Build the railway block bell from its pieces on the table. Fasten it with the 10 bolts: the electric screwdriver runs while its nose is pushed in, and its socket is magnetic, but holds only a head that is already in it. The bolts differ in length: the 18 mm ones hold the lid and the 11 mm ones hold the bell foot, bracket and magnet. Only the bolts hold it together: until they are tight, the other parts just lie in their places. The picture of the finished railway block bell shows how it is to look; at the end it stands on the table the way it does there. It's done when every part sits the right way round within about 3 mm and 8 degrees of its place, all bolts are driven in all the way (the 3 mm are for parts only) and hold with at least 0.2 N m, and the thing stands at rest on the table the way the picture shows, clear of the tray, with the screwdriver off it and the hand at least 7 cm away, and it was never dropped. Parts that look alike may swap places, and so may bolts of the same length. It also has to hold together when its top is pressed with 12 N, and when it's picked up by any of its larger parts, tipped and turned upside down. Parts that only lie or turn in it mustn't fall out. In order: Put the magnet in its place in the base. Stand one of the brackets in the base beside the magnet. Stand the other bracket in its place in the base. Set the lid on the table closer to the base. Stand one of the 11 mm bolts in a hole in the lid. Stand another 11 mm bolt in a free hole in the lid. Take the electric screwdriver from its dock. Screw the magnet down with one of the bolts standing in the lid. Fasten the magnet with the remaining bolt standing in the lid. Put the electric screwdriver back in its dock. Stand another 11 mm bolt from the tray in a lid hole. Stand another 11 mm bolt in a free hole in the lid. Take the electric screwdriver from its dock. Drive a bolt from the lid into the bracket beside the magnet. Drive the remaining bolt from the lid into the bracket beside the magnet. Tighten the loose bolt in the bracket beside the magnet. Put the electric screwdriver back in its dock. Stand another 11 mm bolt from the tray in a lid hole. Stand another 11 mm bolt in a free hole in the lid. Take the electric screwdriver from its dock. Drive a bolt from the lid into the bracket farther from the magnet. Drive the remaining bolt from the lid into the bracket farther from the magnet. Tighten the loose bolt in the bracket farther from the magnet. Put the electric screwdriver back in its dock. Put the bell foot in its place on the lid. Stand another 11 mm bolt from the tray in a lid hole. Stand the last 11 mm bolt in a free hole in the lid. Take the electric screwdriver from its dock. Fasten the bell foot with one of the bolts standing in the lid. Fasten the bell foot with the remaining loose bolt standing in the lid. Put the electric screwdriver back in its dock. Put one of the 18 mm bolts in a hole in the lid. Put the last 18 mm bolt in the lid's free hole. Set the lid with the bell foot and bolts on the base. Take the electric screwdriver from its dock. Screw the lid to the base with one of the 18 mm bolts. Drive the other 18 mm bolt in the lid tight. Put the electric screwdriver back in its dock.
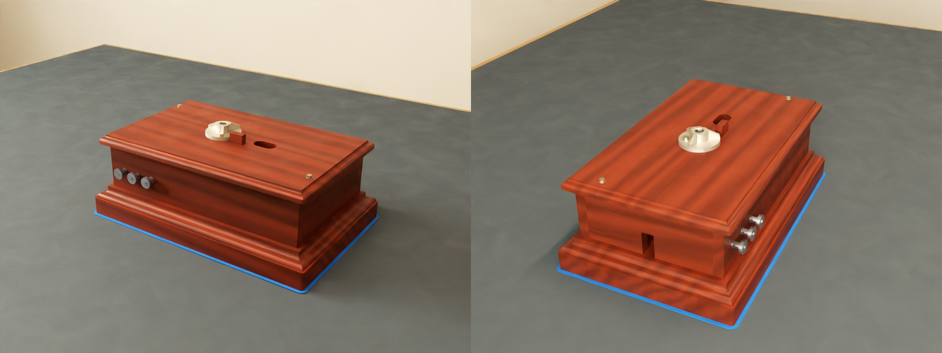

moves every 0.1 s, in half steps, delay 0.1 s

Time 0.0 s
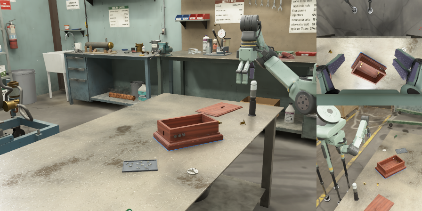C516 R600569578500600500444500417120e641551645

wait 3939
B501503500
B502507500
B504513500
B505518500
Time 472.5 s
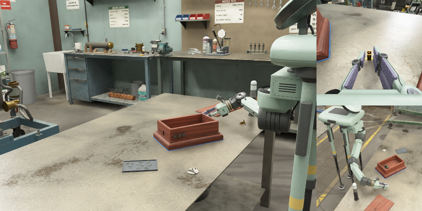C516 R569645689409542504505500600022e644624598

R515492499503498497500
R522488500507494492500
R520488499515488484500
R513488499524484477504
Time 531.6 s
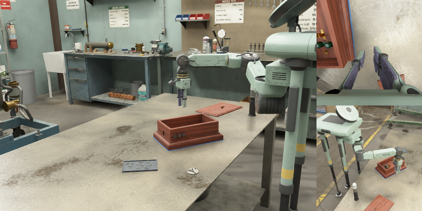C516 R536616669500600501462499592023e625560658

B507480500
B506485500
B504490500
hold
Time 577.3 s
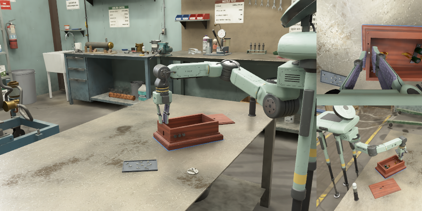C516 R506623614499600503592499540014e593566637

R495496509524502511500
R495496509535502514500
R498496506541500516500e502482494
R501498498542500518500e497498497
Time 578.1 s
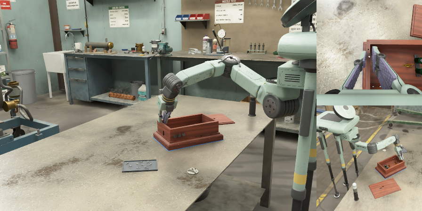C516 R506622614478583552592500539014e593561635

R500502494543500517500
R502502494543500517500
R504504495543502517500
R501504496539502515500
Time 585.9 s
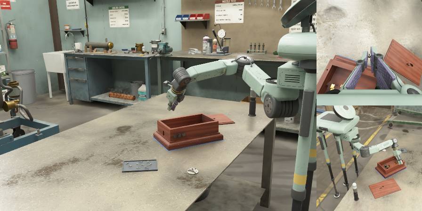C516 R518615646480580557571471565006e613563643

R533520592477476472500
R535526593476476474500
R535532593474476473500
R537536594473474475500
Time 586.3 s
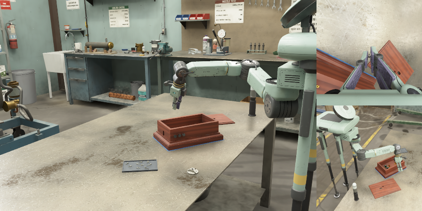C516 R525620666490592538552472581006e621568646

R536538591471472474500
R533544586471470476500
R529552580468470477500
R523556567471472480500
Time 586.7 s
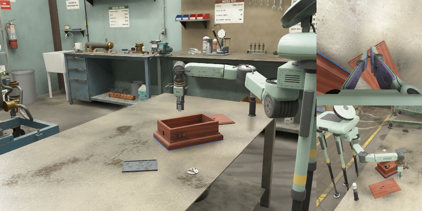C516 R533629686503599515529485594006e618575647

R517556550476476484500
R512546530487484491500
R505532515493490495500
R502520505497496497500
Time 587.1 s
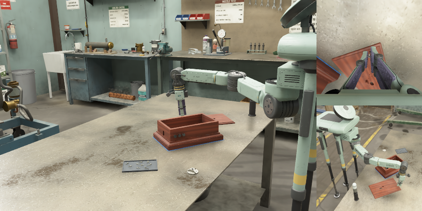C516 R536640695511599499514499599006e606583645

R499510502
R498504499
hold
hold
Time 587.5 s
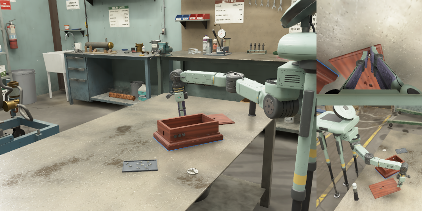C516 R536642695512599498513500599006e603584645

hold
R500500500
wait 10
R500502500
R500504500502500501500
hold
hold
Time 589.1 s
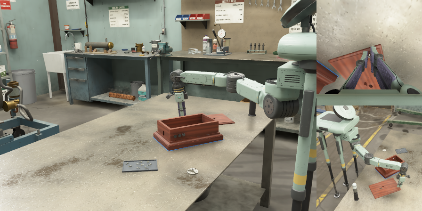C516 R536643695512599499513499599006e604584645

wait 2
R500502500
R500508500
R500510500
hold
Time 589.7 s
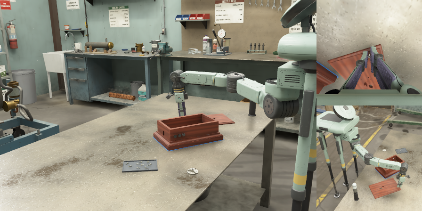C516 R536643695512599499513499599006e604585645

hold
hold
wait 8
R500500500500500500514
R500500500500500500506
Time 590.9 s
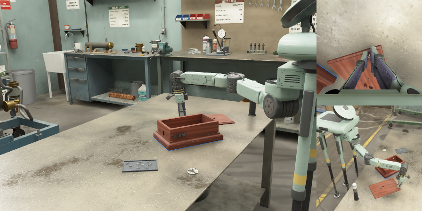C516 R536644695512599499513499599006e604585645

hold
hold
hold
hold
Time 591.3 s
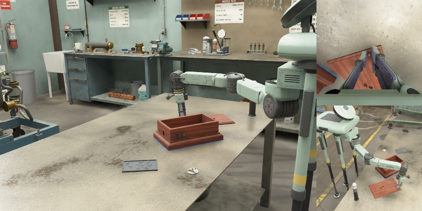C516 R536644695512599499513499599012e604585645

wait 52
R500498500
R500496500
R499488497
R498480495
R493464484
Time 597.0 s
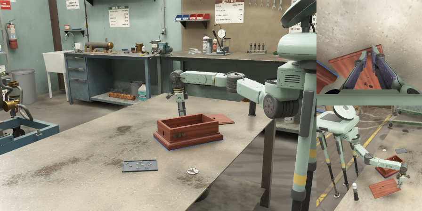C516 R536642695512599499513499599012e604585645

R488448470499498502500
R481438454499496502500
R475436443
R468440432499496502500
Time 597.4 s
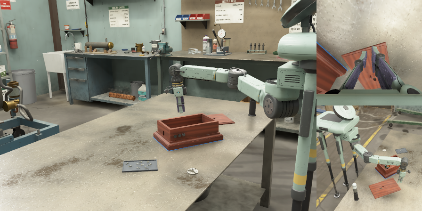C516 R533631688511599500511499599012e606579645

R464448422499496502500
R462456415499498502500
R461464412499498502500
R460470414497496501500
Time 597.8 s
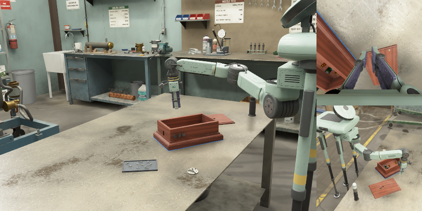C516 R524619668509600500509499600012e605572643

R459474411497496501500
R457476406
R459480407499498502500
R457486406499496502500
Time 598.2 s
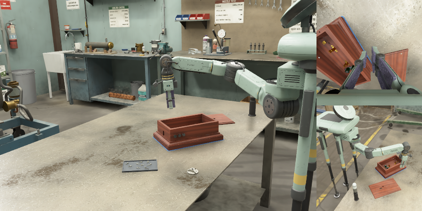C516 R517614651508600500507499600012e601569641

R456490408499496502500
R457492406
R459492407499498504500
R457494406
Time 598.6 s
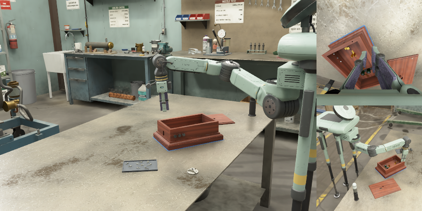C516 R507612630507600500505499600012e593567637

R458498409497496501500
R458502409499496502500
R458504409499498502500
R459506407499498502500
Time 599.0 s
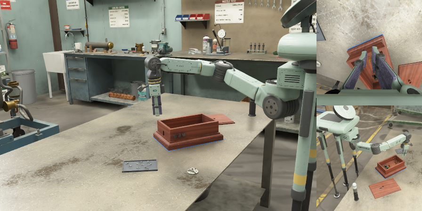C516 R498612610505600500502500600012e583566631

R459508407499496502500
R457510406499496502500
R458512404499498502500
R458518404499498504500
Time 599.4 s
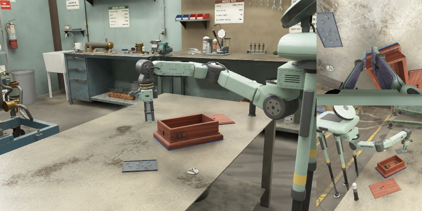C516 R489614590505600500500500600012e571567622

R458524409499496504500
R460528409
R460530409501496503500
R460532414
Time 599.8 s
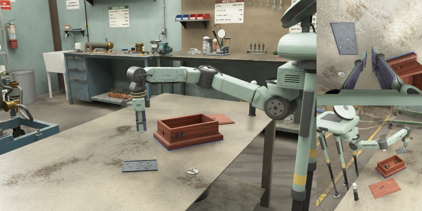C516 R479620567503600500497500600012e558570607

R463538417500498504500
R466548422499496504500
R469556430499496504500
R474564441
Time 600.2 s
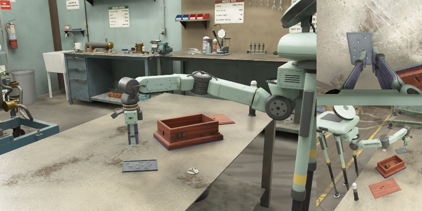C516 R472628552502600500495500600012e551573597

R479568455501498503500
R487562472
R492544486499498502500
R497526497
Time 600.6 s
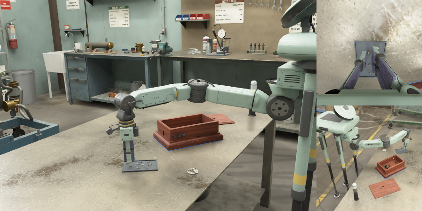C516 R468642543501600500494500600012e546582588

R500514500499500502500
R500506500
R500502500
hold
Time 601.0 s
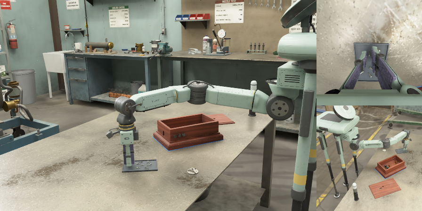C516 R468644543500600500494500600012e546583589

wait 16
R500502500
R500508500500502500500
R500510500501504498500
R500510500501504498500
